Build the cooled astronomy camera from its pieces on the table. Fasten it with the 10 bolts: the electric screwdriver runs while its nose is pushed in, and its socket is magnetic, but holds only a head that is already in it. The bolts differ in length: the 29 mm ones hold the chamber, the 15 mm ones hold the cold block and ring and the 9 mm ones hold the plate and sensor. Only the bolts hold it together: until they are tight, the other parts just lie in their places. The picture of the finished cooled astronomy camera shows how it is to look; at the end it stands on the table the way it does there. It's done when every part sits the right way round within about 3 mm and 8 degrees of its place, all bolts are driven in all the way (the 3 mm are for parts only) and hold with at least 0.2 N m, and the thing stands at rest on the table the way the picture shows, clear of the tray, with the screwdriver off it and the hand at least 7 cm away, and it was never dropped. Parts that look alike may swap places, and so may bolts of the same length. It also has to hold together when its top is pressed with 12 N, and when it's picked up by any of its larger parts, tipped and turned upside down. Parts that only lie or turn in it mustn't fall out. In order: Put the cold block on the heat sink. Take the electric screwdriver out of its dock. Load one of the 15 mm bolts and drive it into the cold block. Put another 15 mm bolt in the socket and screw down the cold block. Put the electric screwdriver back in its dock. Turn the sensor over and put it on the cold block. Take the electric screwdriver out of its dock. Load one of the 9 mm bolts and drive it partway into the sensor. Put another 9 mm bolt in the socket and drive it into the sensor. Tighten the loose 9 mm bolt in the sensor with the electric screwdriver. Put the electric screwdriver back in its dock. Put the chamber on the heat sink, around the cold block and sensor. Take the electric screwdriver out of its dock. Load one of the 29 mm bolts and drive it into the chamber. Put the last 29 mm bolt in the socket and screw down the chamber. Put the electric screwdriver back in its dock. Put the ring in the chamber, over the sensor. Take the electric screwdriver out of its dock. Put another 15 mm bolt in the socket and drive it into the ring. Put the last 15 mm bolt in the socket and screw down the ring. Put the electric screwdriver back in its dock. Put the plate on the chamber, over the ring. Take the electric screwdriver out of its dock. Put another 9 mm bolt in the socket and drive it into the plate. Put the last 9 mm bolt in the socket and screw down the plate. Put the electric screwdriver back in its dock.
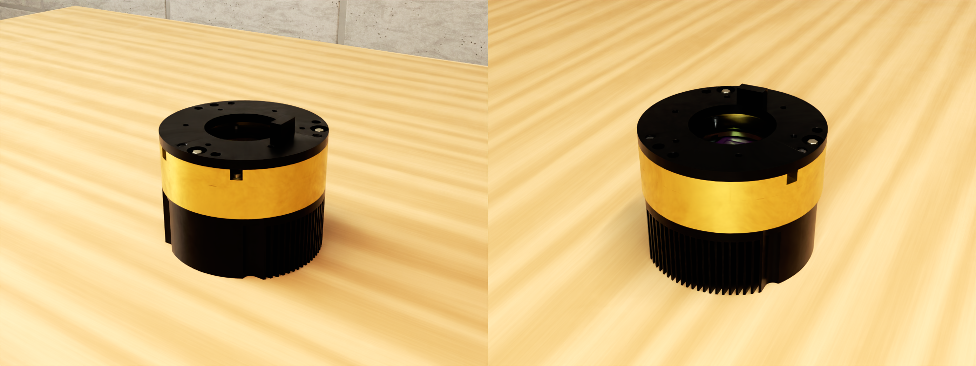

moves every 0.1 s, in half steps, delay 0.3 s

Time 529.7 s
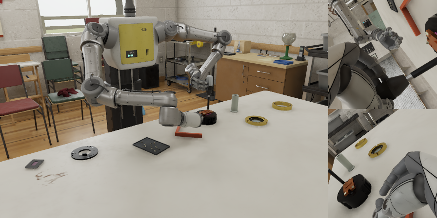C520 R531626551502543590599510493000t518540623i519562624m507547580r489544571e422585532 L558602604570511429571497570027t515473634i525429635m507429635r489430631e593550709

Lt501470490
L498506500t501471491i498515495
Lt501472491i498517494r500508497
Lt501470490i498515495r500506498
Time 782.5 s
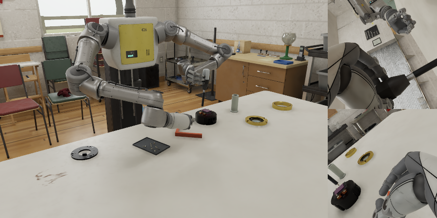C520 R524622538510542590598511484000t518539622i519562624m507547581r489544572e415571523 L553589589574513434565508575027t515472634i525430635m507429635r489429631e593563698

R519504521 L517520519t498469489
R507500509498498500500 L507516509502502498500t498469489
L499510504t498469489
Lt498469489
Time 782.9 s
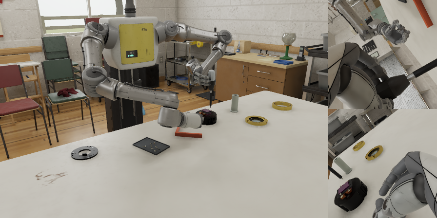C520 R531625546503542591599511492000t518539622i519562624m507547581r489544572e425572525 L560593596570512429571499570027t515472634i525430635m507429635r489429631e594550708

Lt498469489r499504499
L498498500t498469489
Lt498469489
Lt498469489
Lt498469489
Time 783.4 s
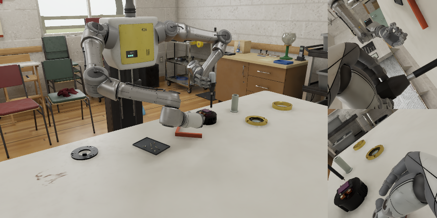C520 R532625546502543590599511492000t518539622i519562624m507547581r489544572e427572526 L560596597570512429571499570027t515472634i525430635m507429635r489429631e593550709

Lt498469489
Lt498469489
Lt498469489
Lt498469489
Lt497469489
Lt497469489
Lt497469489
Lt497469489
Lt497469489
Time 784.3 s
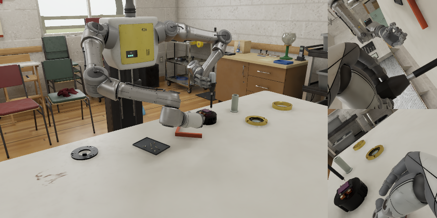C520 R532625546502543590599511492000t518539622i519562624m507547581r489544572e427572526 L560596597570512429571499570027t515472634i525430635m507429635r488429631e593550709

Lt497469489
Lt497469489
Lt497469489
Lt497469489
Lt497469489
Lt497469489
Lt497469489
Lt497469489
Lt497469489
Lt497469489
Lt497469489
Lt497469489
Lt497469489r501504499
Lt497469489
Lt497469489
Lt497469489
Lt497469489
Lt497469489
Lt497469489
